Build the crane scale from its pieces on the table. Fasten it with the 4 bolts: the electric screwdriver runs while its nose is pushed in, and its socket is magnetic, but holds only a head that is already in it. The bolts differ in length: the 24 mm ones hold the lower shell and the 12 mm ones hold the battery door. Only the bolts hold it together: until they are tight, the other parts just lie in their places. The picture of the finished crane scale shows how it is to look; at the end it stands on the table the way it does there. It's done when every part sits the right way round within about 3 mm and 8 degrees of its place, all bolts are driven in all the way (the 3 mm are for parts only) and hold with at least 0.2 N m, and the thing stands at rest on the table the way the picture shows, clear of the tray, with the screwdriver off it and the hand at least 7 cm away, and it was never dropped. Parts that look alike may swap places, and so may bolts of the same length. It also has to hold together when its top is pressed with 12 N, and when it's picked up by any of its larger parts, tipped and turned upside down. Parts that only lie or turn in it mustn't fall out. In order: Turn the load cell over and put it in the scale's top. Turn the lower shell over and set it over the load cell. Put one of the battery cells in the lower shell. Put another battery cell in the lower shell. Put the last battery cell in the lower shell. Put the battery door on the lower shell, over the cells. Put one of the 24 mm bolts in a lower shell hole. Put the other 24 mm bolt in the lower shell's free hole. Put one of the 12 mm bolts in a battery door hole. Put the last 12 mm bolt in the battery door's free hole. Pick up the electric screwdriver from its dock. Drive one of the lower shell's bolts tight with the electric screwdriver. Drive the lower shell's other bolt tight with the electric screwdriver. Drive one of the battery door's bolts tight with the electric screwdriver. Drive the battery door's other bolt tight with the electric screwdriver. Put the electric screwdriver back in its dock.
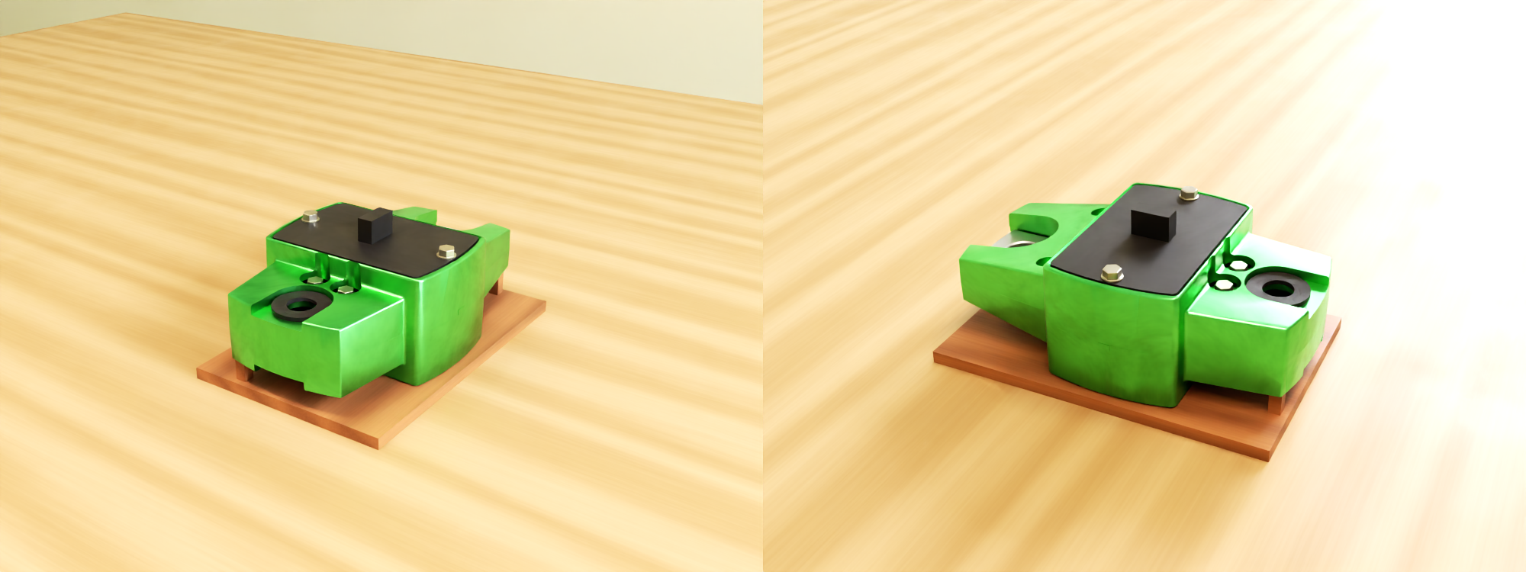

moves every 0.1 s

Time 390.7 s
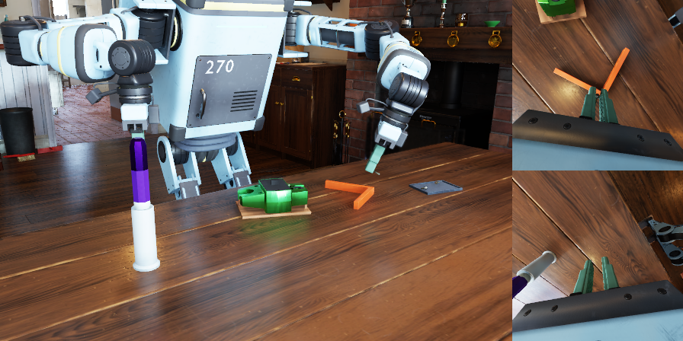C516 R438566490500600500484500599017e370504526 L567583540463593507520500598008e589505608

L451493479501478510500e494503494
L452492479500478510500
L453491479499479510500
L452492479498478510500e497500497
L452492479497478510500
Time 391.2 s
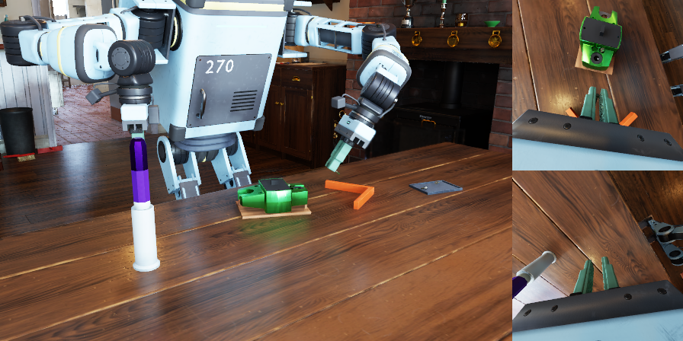C516 R438566490500600500484500599017e370504526 L540579529447584489478500598008e586506605

L452491479496478510500
L454490479496479509500e492495492
L462491481496482507500
L471494485496486506500
L482498491497491504500
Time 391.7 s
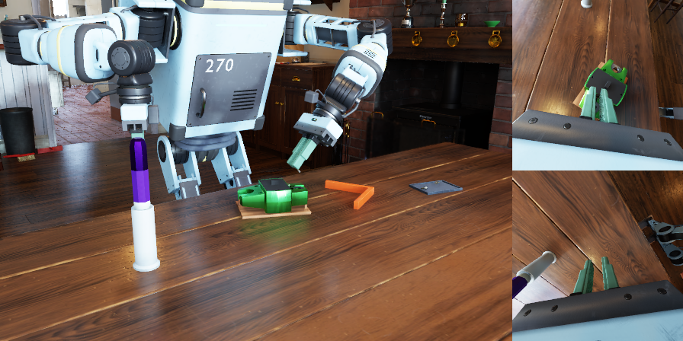C516 R437566490500600500484500599017e370504526 L518575519443574464446499584008e582504601

L490497495498495502500
L496498497
hold
hold
hold
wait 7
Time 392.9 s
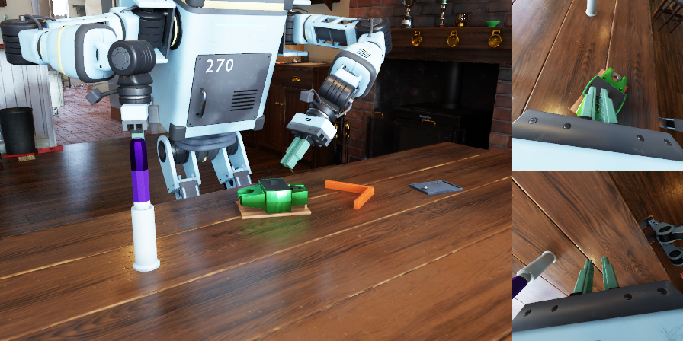C516 R438566490500600500484500599017e370504526 L515574517443572460442500582008e581503600

hold
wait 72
L500501500498500503500
L500502501495500508500
L500504501491500514500
L500505501487500518500
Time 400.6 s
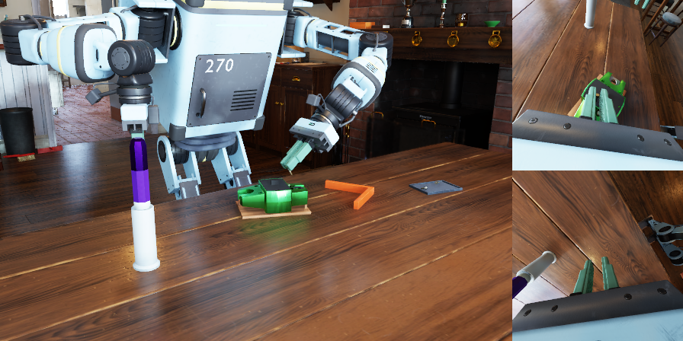C516 R438566490500600500484500599017e370504526 L515575517434559454442499582008e584513605

L502505502485500520500
L504505503485499521500
L505505503485499521500
L505505503485500520500
L504508503489500515500e476538515
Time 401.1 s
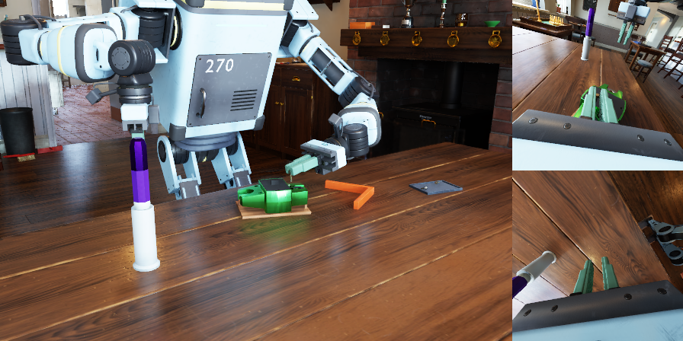C516 R438566490500600500484500599017e370504526 L518578519419518443442499582008e578547623

L502511502494499509500
L500510500497499504500
L500510500
L500509500
L499506500e493506500
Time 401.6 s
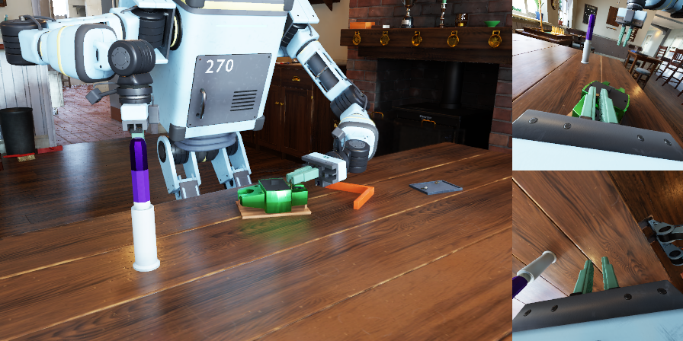C516 R438566490500600500484500599017e370504526 L518583519419511442442500581008e572554624

hold
L500503500
hold
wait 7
L500502501
L501502501
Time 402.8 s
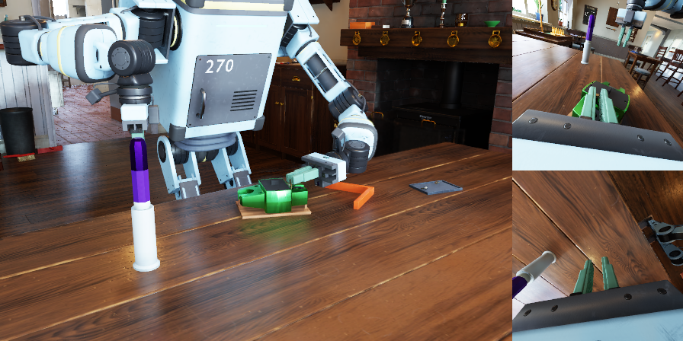C516 R438566490500600500484500599017e370504526 L518583519419510442442500581008e570555625

L501502499
hold
L500503499
hold
L499502501
hold
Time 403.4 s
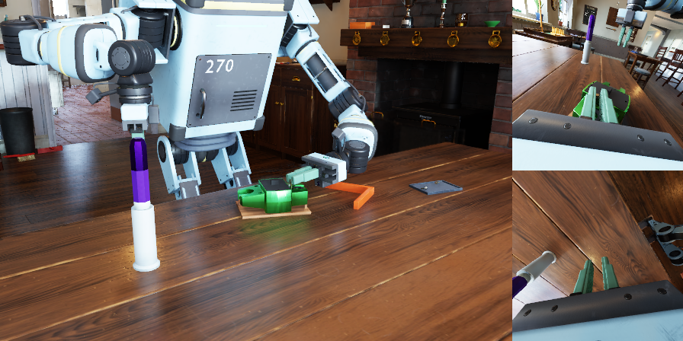C516 R438566490500600500484500599017e370504526 L518583519419510442442500581008e570555624

L499503502
hold
L500501501
L501500500
L501501500
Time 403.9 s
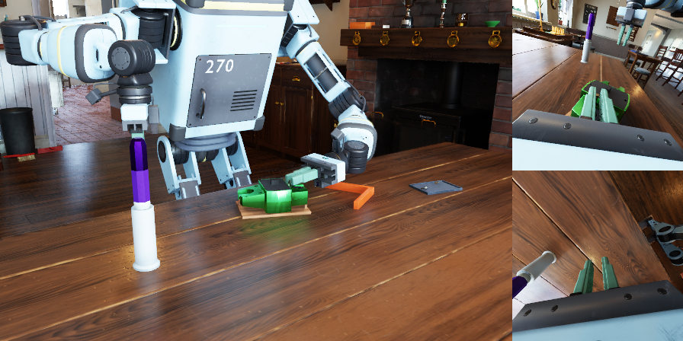C516 R438566490500600500484500599017e370504526 L518584520419511442442499581008e570555625

L500502500
L500503500500500499500
L500503500
L500504500
hold
L500504500501500499500
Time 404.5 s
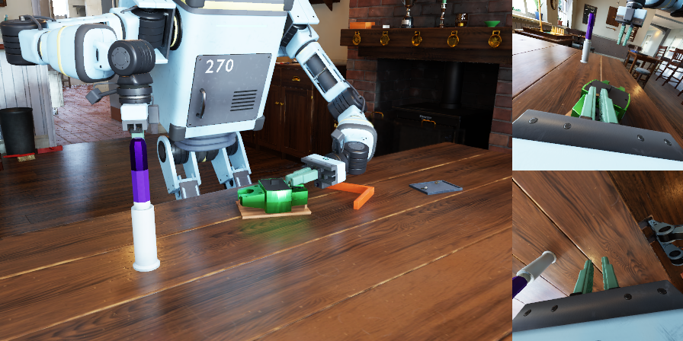C516 R438566490500600500484500599017e370504526 L518584520419511442442500581008e570556625

L500503500
hold
L500503500501500500500
hold
L500502501
hold
L501502500
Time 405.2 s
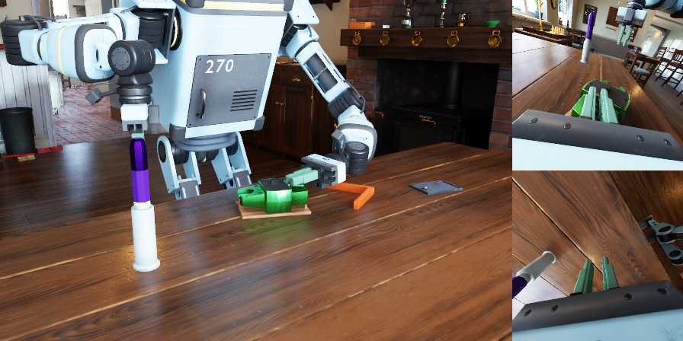C516 R438566490500600500484500599017e370504526 L518584520419511442442499581008e570556625

L500503500
hold
L500503499
L499503499
hold
L498502500
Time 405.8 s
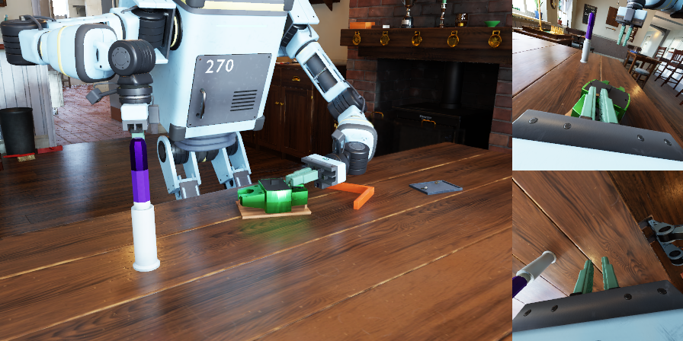C516 R438566490500600500484500599017e370504526 L518584519419510442442498581008e570556624

L498502501
L498502501500500499500
L498503502
hold
L498503503
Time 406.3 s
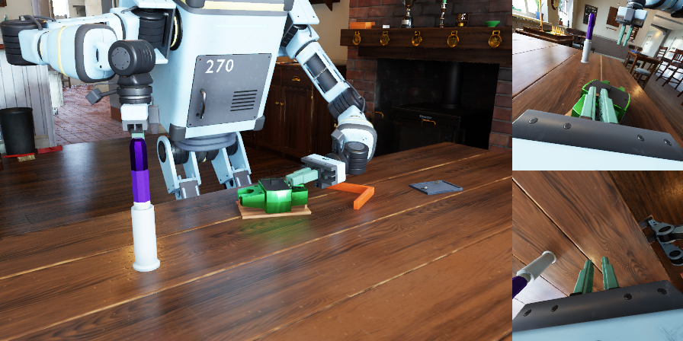C516 R438566490500600500484500599017e370504526 L518584520419510442441499581008e570556625

L499503503
L500503502
hold
L501503502
L502503501
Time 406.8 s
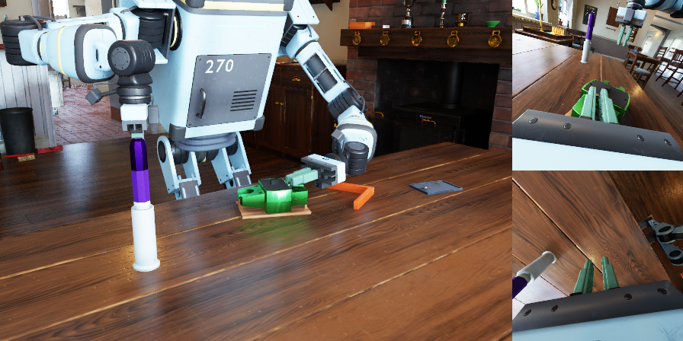C516 R437566490500600500484500599017e370504526 L518584520419510442442499581008e570556625

L502503500
hold
L502503499
L502503498
L502503498
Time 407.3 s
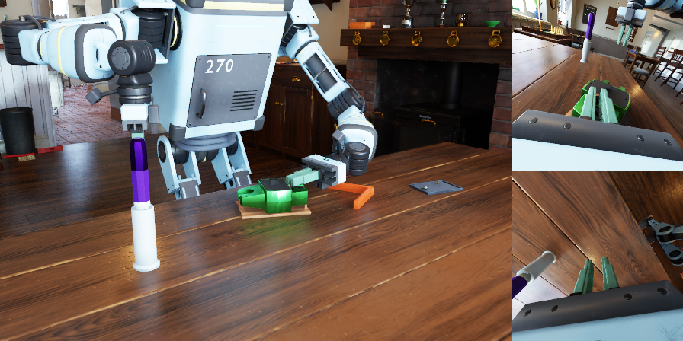C516 R438566490500600500484500599017e370504526 L518584519419510443442499582008e569556624

L501502499
L500502500500500499500
L500503500
L500503500500501499500
L500504500
hold
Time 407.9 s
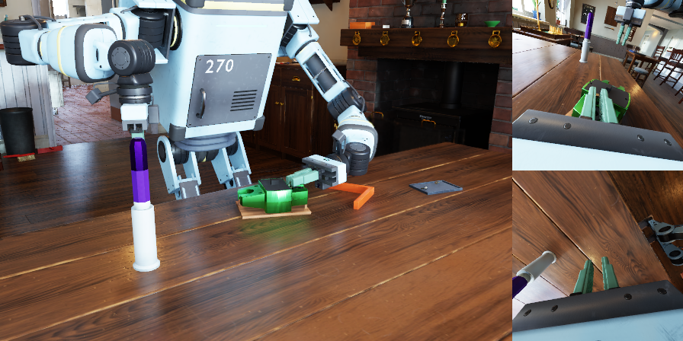C516 R438566490500600500484500599017e370504526 L518584519418510444443499582008e569555624

L500503501501500500500
hold
hold
L500500500500500500500
hold
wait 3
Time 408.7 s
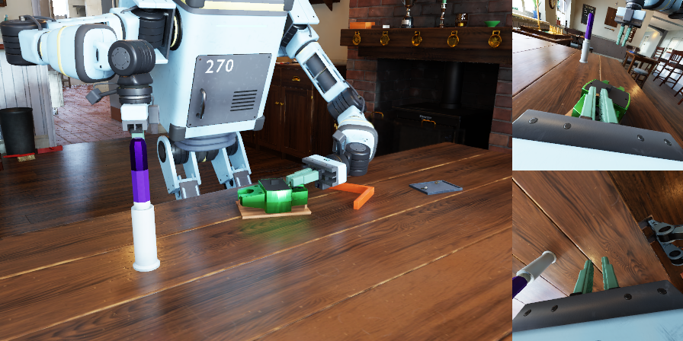C516 R438566490500600500484500599017e370504526 L518584519418510443443498582008e569556624

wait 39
L500500500
L500499500
hold
L500499500500500500515
L500499500500500500508
hold
